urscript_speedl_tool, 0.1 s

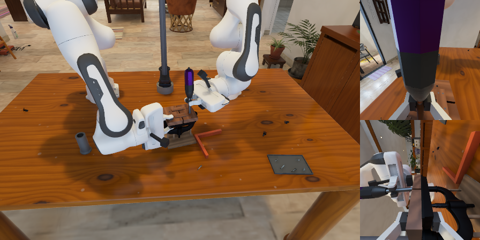R -33 536 647, 88 0 47, 0 100 0, 33. L 43 464 692, -87 11 -47, -47 9 88, 11. Camera 669, 1 63 78, 100 -1 0

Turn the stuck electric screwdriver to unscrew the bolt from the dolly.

speedl(in_tool([0.000, 0.000, 0.000, 0.00, 0.00, 0.00]), a=5) # right
rq_move(255) # right
speedl(in_tool([0.000, 0.000, 0.000, 0.00, 0.00, 0.00]), a=5) # left
rq_move(160) # left
